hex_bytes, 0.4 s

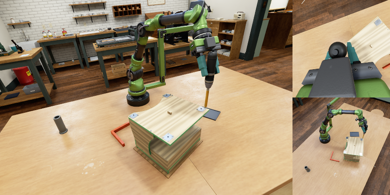R 220 224 541, 13 85 -52, -98 2 -22, 36. Camera 1350, -4 50 86, 100 9 0

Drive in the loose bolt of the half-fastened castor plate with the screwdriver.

7E981082C800800800B8C
